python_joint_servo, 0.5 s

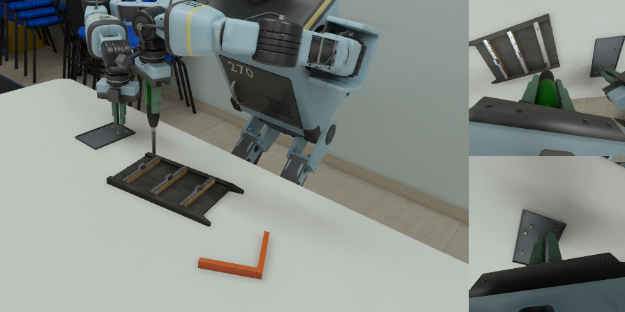R joints 117 61 -96 127 -98 83 34, 409 -264 803, -1 0 -100, -53 85 0, 8. L joints 139 4 -97 87 107 -86 62, 470 -54 942, 0 0 -100, -33 -94 0, 31. Torso joints 339. Base. Camera 1242 784 1461, -70 -51 -50, -63 77 8
right.servo_j([2.038, 1.073, -1.677, 2.220, -1.711, 1.451, 0.595])
right.gripper.move(0.008)
left.servo_j([2.420, 0.068, -1.688, 1.519, 1.872, -1.493, 1.085])
left.gripper.move(0.031)
torso.move(0.339)
base.move(0.000, 0.000, 0.000)

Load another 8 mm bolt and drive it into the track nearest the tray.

right.gripper.move(0.009)
left.servo_j([2.412, 0.070, -1.692, 1.539, 1.863, -1.484, 1.101])
left.gripper.move(0.000)
